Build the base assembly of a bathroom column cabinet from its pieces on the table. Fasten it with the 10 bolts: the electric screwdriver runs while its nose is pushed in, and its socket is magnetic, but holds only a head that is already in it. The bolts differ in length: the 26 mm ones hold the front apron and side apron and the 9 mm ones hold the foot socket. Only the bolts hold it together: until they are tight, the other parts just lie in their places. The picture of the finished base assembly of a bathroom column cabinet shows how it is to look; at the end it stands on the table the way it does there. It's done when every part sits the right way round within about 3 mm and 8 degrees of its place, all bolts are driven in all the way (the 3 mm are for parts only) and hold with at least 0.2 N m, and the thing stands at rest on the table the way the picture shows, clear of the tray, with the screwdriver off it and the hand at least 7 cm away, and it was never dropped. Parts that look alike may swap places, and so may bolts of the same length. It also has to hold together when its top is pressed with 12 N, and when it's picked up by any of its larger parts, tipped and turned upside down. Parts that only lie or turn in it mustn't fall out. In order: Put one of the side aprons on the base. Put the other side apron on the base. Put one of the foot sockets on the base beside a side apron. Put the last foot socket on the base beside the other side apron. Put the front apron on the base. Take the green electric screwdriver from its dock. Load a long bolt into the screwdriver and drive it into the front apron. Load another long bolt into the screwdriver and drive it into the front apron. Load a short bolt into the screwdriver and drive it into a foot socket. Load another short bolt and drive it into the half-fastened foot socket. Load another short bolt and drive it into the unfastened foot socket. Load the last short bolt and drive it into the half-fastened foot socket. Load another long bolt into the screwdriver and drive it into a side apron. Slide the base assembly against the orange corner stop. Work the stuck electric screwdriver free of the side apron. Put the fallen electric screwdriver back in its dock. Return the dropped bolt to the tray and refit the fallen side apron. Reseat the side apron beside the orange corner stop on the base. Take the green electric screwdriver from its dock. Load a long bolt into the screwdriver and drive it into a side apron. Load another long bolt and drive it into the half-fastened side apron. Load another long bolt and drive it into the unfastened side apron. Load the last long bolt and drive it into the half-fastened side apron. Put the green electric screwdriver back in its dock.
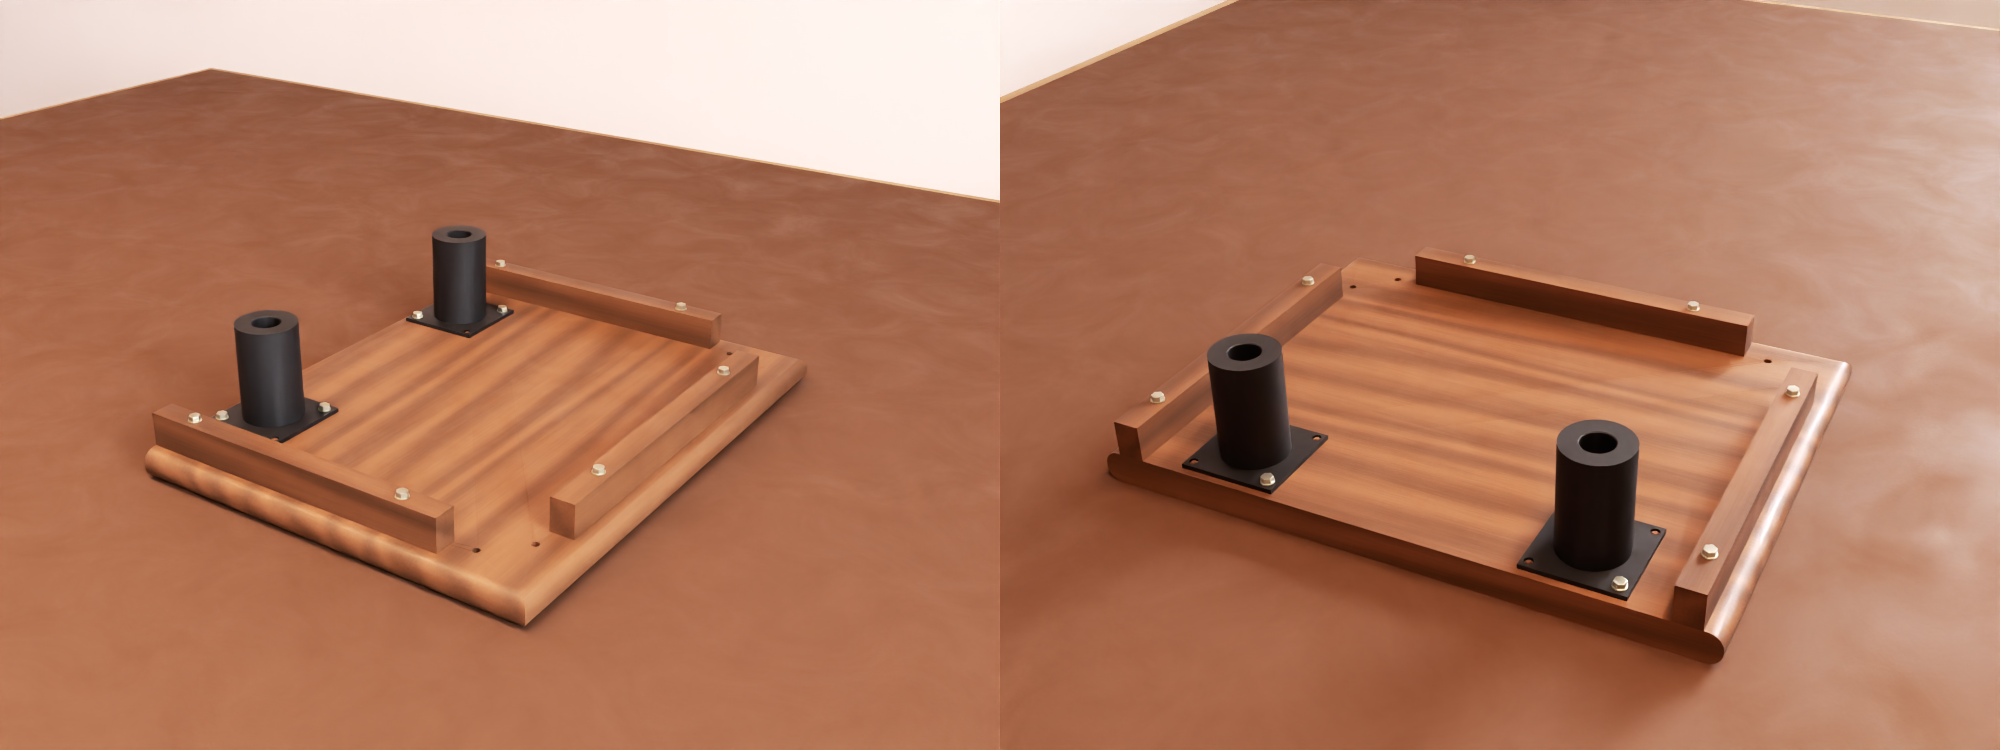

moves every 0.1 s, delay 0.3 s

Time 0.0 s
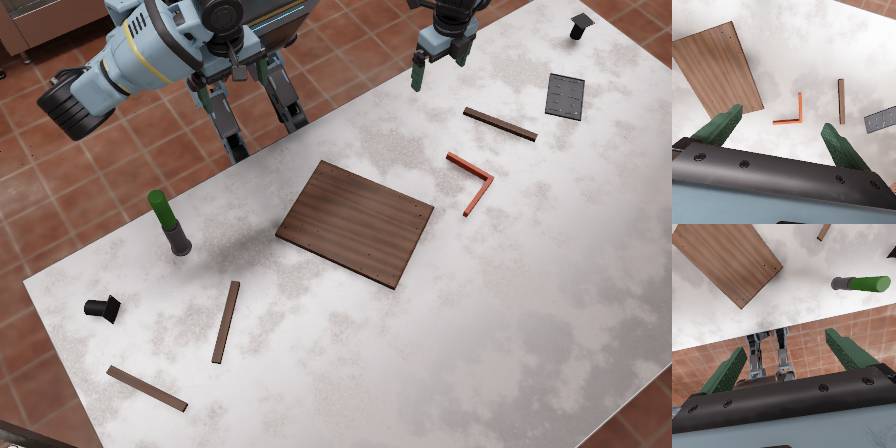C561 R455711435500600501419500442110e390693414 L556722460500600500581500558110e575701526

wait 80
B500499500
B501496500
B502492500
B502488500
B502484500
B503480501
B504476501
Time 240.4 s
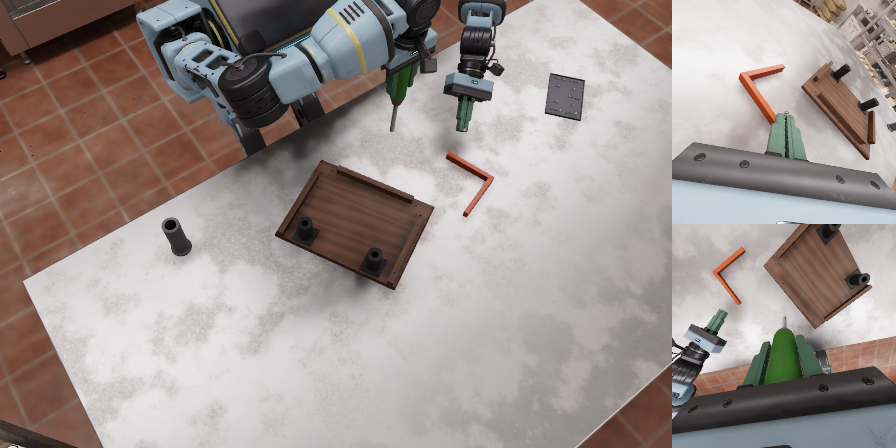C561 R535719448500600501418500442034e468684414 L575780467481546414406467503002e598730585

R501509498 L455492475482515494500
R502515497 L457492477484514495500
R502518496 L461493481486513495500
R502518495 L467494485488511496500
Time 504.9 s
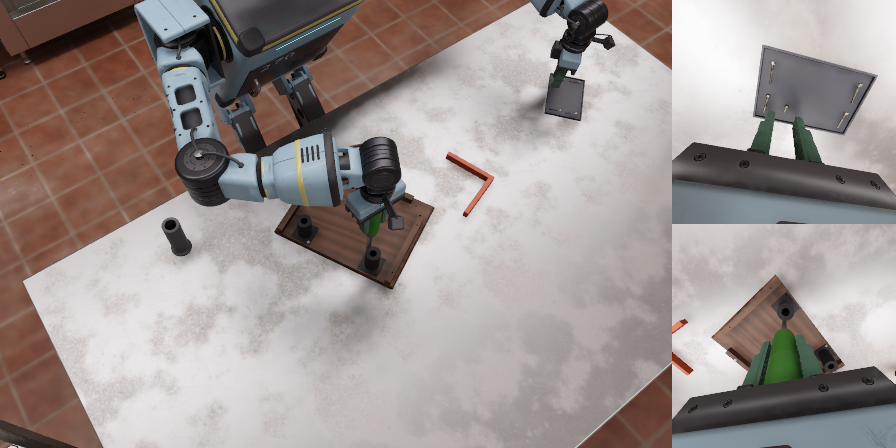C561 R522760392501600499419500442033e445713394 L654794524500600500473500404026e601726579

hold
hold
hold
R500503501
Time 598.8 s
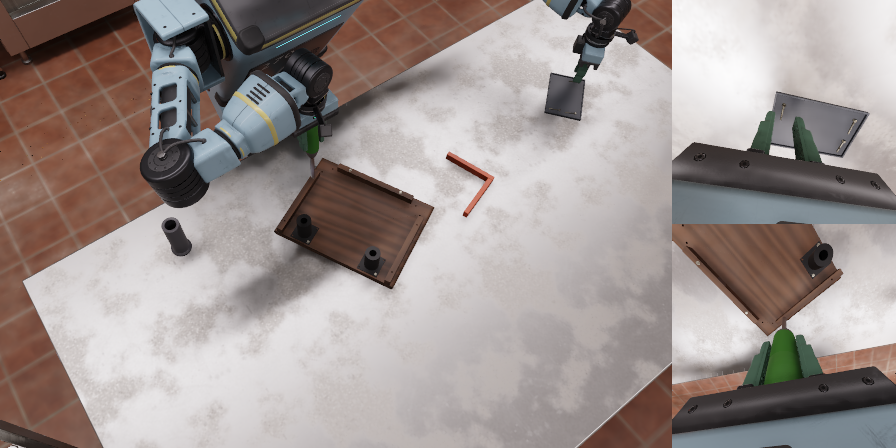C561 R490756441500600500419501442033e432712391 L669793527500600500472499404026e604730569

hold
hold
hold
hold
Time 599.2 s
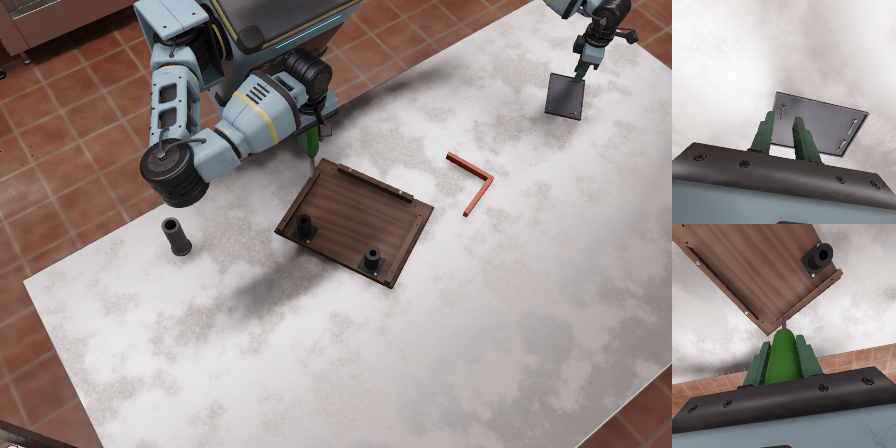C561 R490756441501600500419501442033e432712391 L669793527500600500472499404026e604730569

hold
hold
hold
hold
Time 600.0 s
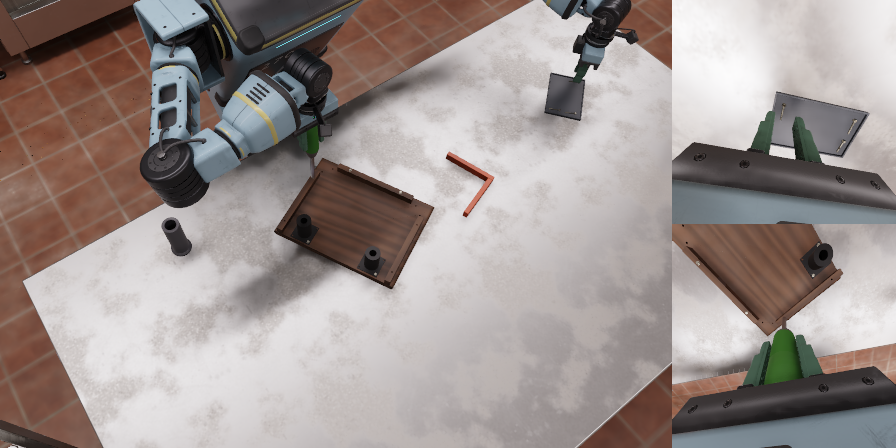C561 R490756441501600500419501442033e432712391 L669793527500600500472499404026e604730569

hold
hold
hold
hold
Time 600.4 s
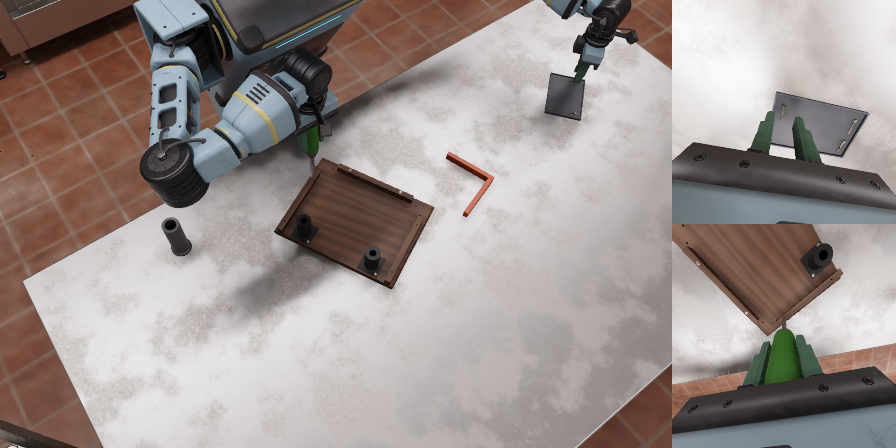C561 R490756441501600500419501442033e432712391 L669793527500600500472499404026e604730569

hold
hold
hold
Re518565504
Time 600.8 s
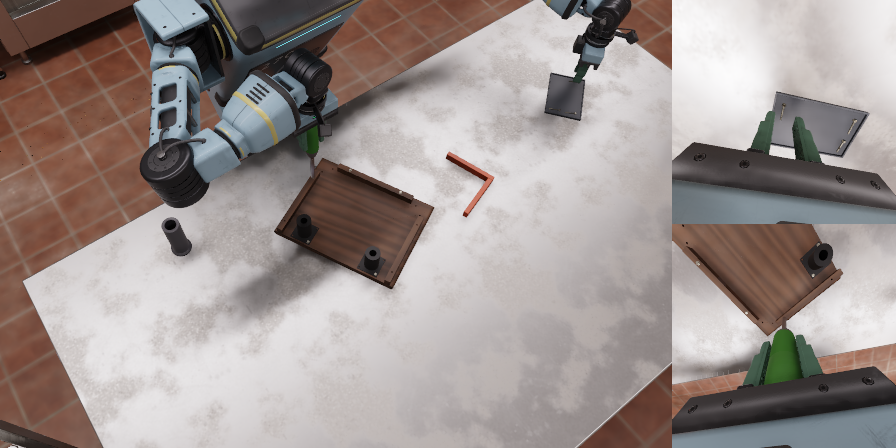C561 R490756441501600500419501442033e432712391 L669793527500600500472499404026e604730569

hold
hold
hold
hold
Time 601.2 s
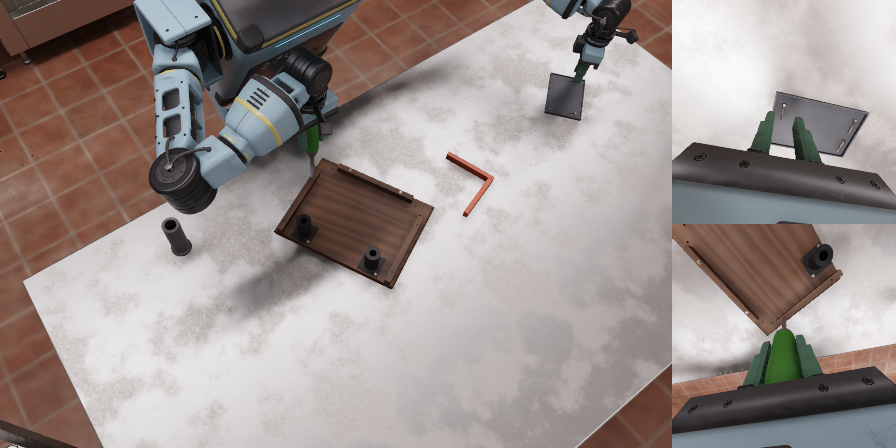C561 R490756441501600500419500441033e436726392 L669793527500600500472499404026e604730569

hold
hold
hold
hold
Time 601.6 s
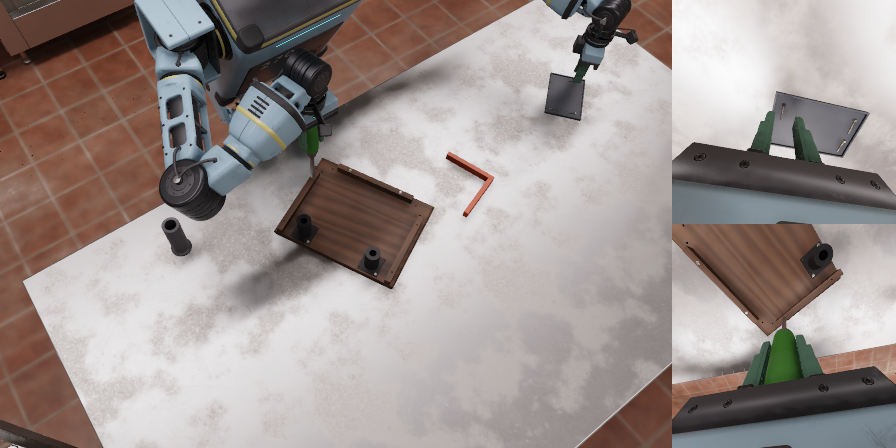C561 R490756441501600500419501442033e436728392 L669793527500600500472499404026e604730569

hold
hold
hold
hold
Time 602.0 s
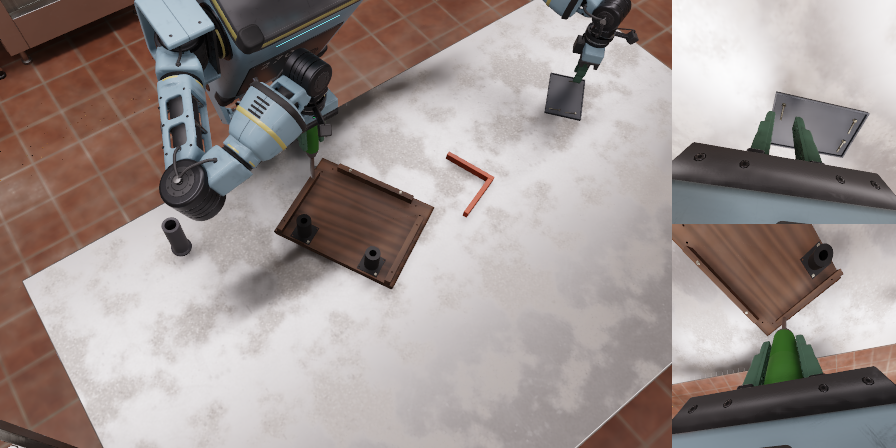C561 R490756441501600500419501442033e436728392 L669793527500600500472499404026e604730569

hold
hold
hold
hold
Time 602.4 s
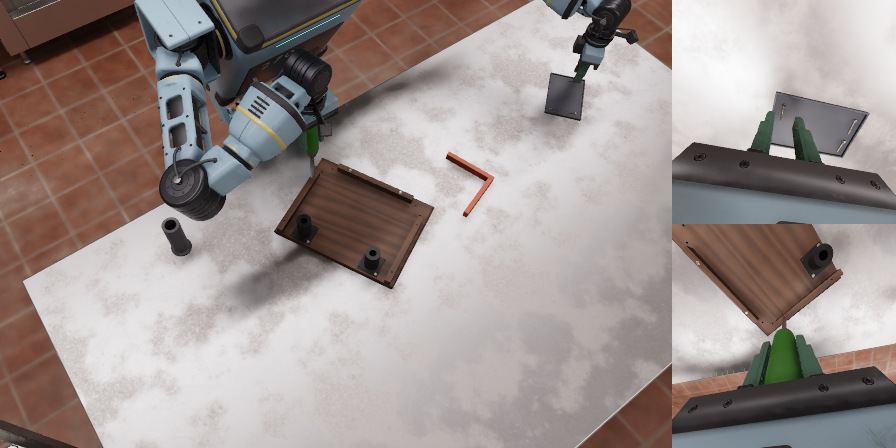C561 R490756441501600500419501442033e436728392 L669793527500600500472499404026e604730569

hold
hold
hold
hold
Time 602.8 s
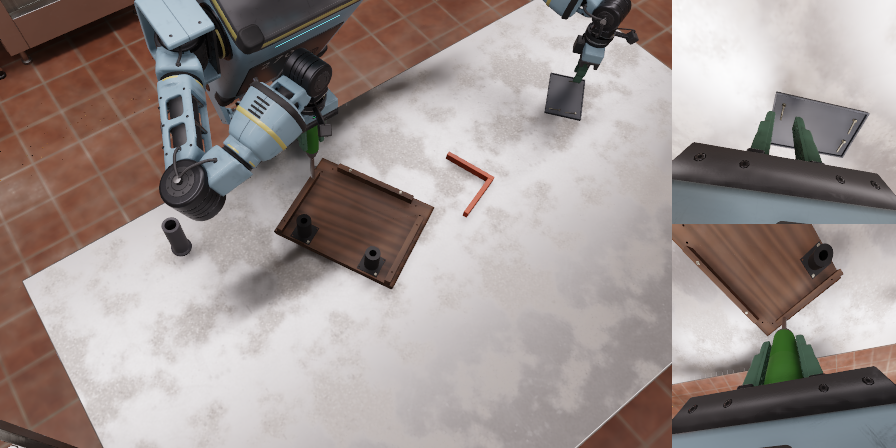C561 R490756441501600500419501442033e436728392 L669793527500600500472499404026e604730569

hold
hold
hold
hold
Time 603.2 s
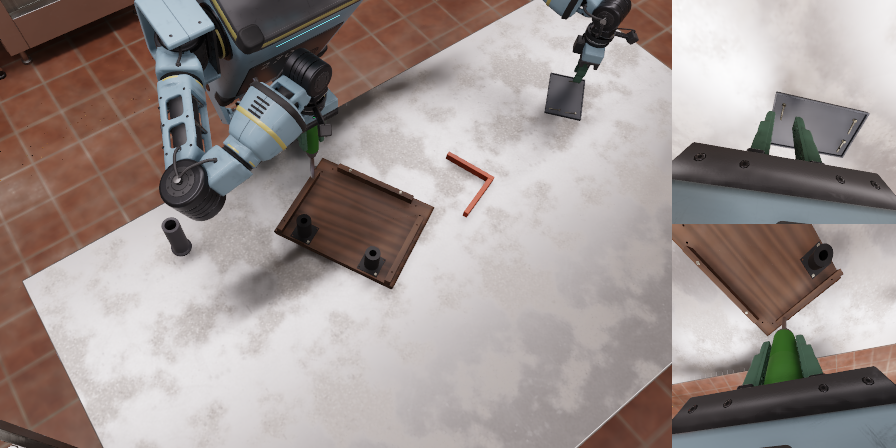C561 R490756441501600500419501442033e436728392 L669793527500600500472499404026e604730569

hold
hold
hold
hold
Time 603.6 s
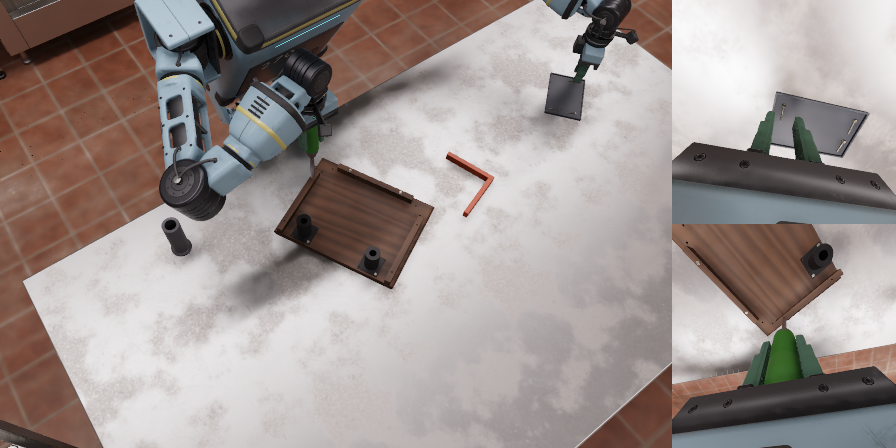C561 R490756441501600500419501442033e436728392 L669793527500600500472499404026e604730569

hold
hold
hold
hold
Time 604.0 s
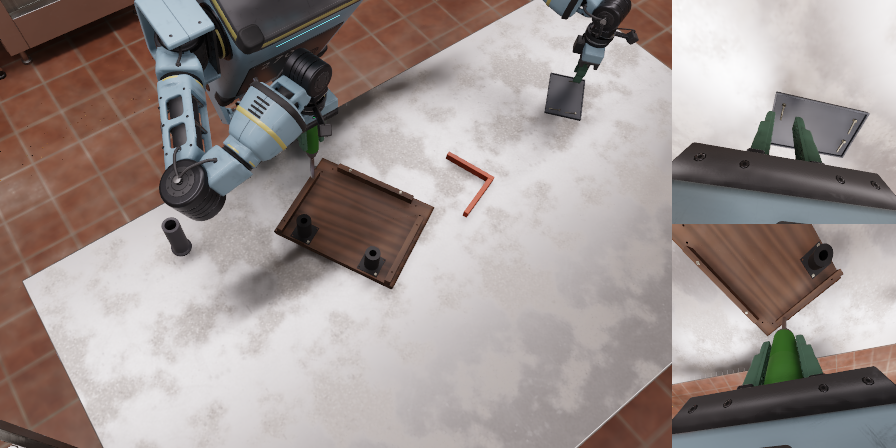C561 R490756441501600500419501442033e436728392 L669793527500600500472499404026e604730569

hold
hold
R499505499
hold
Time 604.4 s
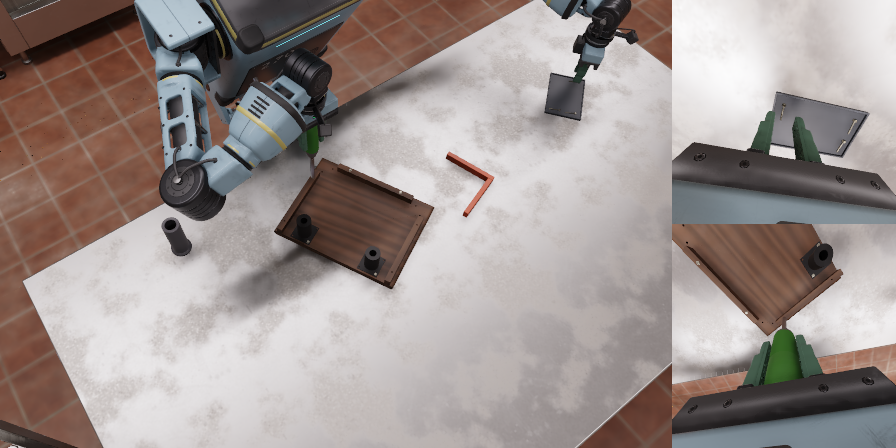C561 R490756441501600500419501442033e436728392 L669793527500600500472499404026e604730569

R499504499
hold
hold
hold
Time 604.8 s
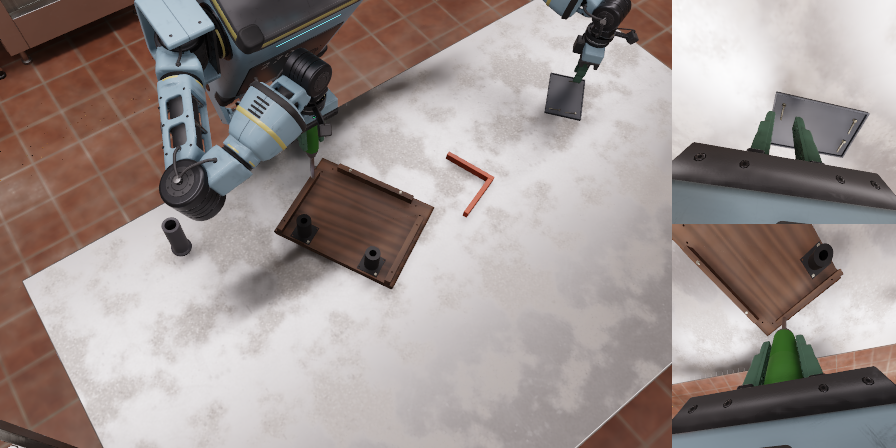C561 R490756441501600500419501442033e436728392 L669793527500600500472499404026e604730569

hold
hold
hold
hold
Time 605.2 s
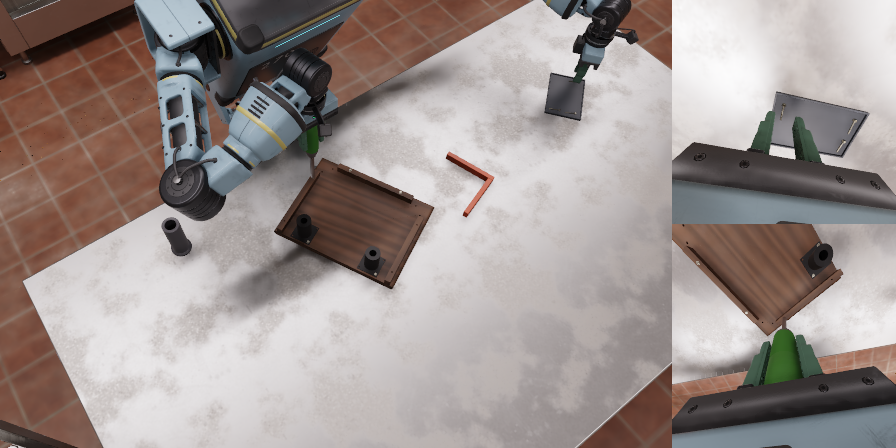C561 R490756441501600500419501442033e436728392 L669793527500600500472499404026e604730569

hold
hold
hold
hold
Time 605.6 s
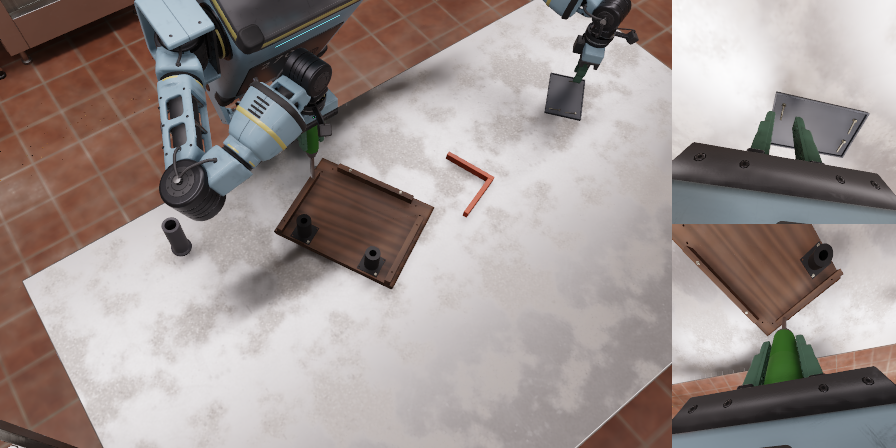C561 R490756441501600500419501442033e436728392 L669793527500600500472499404026e604730569

hold
hold
hold
hold
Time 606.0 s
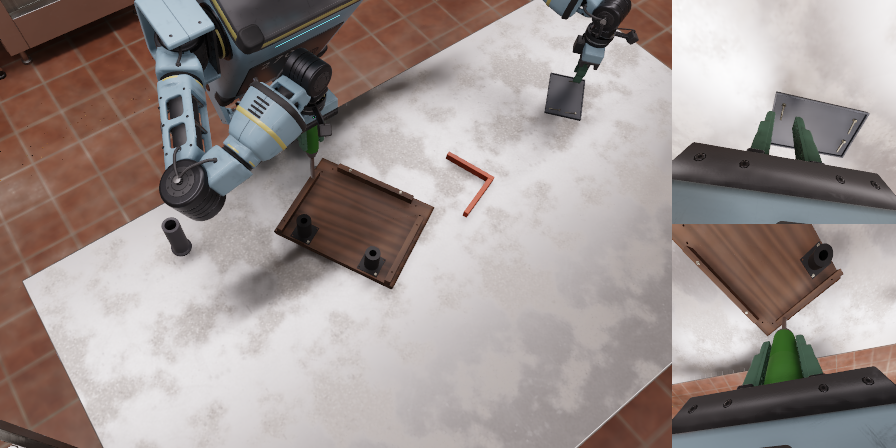C561 R490756441501600500419501442033e436728392 L669793527500600500472499404026e604730569

hold
hold
hold
Re510529506
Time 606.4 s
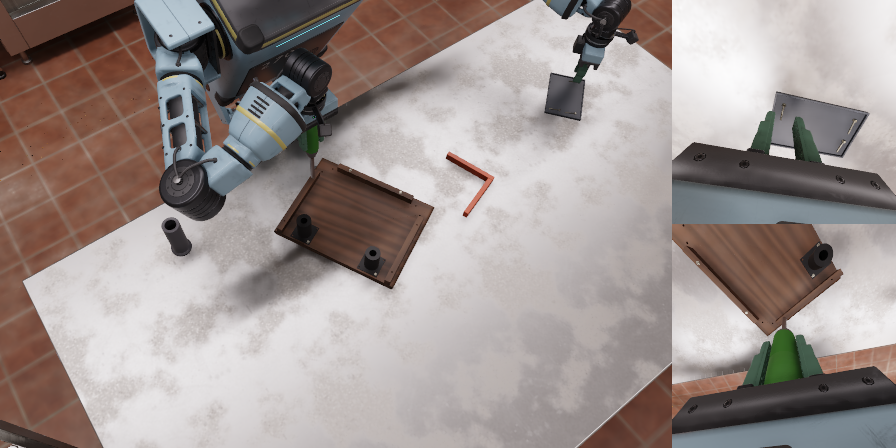C561 R490756441501600500419501442033e436728392 L669793527500600500472499404026e604730569

hold
R500505499
hold
hold
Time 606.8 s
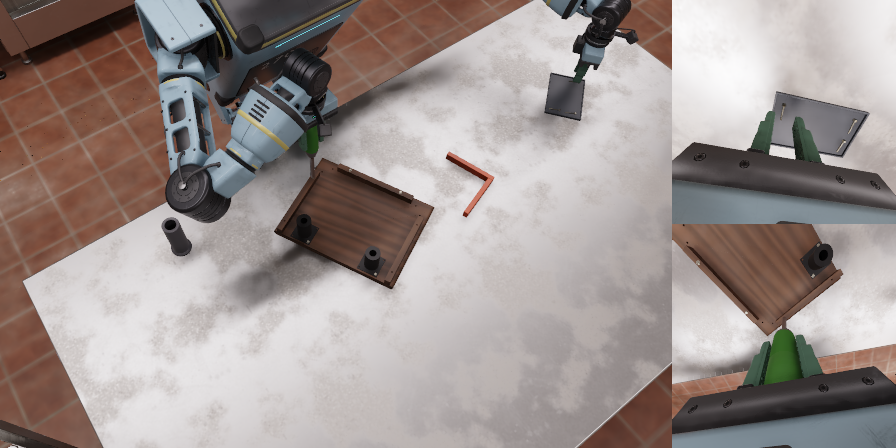C561 R490756441501600500419501442033e439734394 L669793527500600500472500404026e604730569

hold
hold
hold
hold
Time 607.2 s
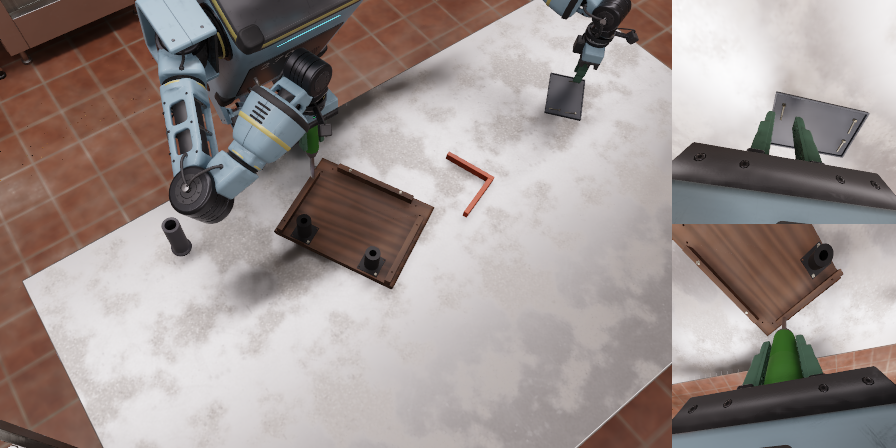C561 R490756441501600500419501442033e439734394 L669793527500600500472499404026e604730569

hold
R499504498
hold
hold
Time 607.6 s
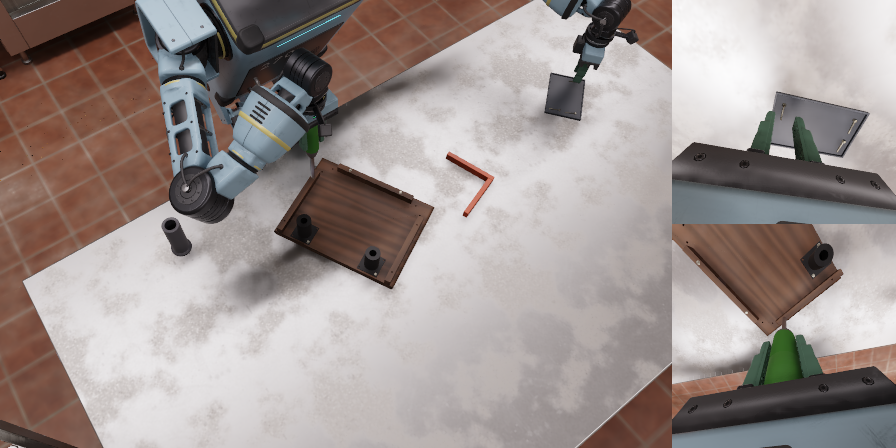C561 R490756441501600500419501442033e439734394 L669793527500600500472499404026e604730569

R499504499
hold
hold
hold
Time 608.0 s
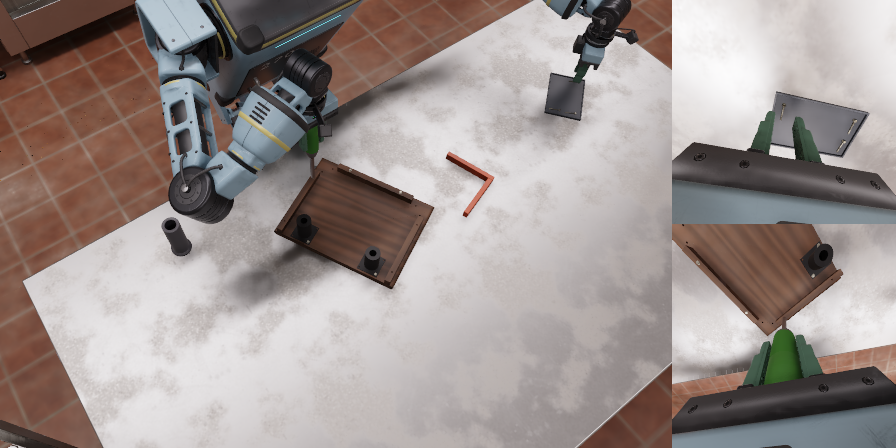C561 R490756441501600500419501442033e438734394 L669793527500600500472499404026e604730569

hold
hold
hold
hold
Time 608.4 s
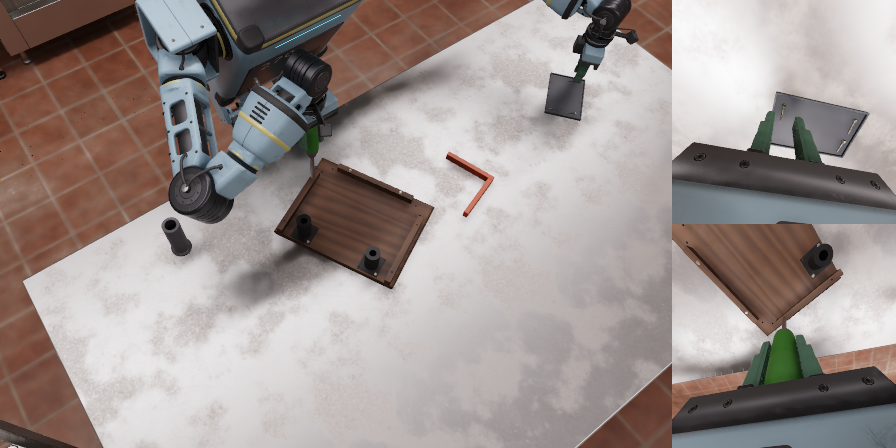C561 R490756441501600500419501442033e438734394 L669793527500600500472499404026e604730569

hold
hold
hold
hold
